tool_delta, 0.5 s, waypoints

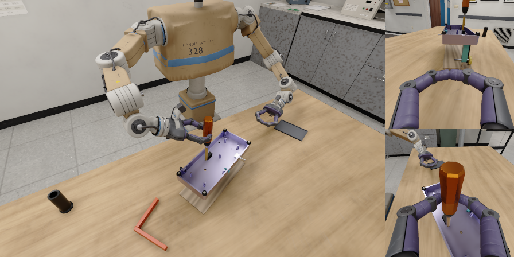R 38 446 469, 85 43 30, 33 1 -94, 22, tips 0 -19 145, 0 19 146. L 318 598 679, -66 13 -74, -75 -7 65, 0, tips 0 6 130, 0 -5 130. Base. Camera 717, -1 68 74, 100 2 0

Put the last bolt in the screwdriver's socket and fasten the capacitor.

R502500499500500500485t500527487i500461479 L500500500500500500500t500498499i500503499 B500500500
